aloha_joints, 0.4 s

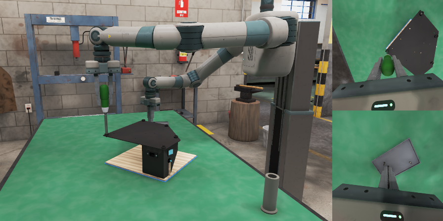R joints 42 28 -48 80 47 -94 -16, 643 -251 15, 0 0 -100, -77 63 0, 2. L joints 86 24 -82 45 83 -92 -55, 806 302 268, 0 0 -100, -96 -27 0, 36. Torso joints 792. Base. Camera 579 1355 486, -2 -97 -24, -100 2 0
[1.498, 0.426, -1.426, 0.778, 1.445, -1.598, -0.955, 0.28, 0.736, 0.496, -0.841, 1.401, 0.825, -1.641, -0.282, 0.01, 0.792, 0.000, 0.000, 0.000]

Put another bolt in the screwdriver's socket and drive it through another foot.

[1.498, 0.426, -1.426, 0.779, 1.444, -1.599, -0.965, 0.21, 0.736, 0.496, -0.841, 1.400, 0.825, -1.641, -0.282, 0.00, 0.792, 0.000, 0.000, 0.000]
